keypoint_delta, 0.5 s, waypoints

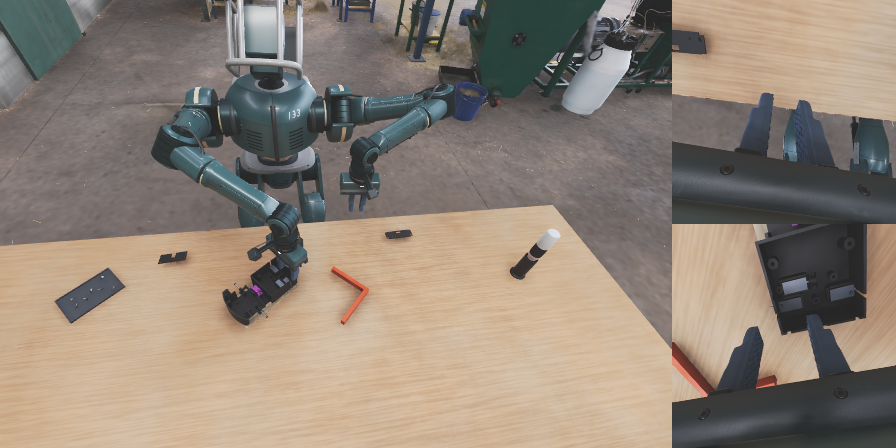R -85 763 486, 0 100 -1, -72 0 69, 42. L 108 711 691, 0 100 0, -100 0 -6, 21. Base. Camera 863, 5 75 65, 100 -6 0

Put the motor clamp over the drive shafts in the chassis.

R363503534490500485513501516 B500500500
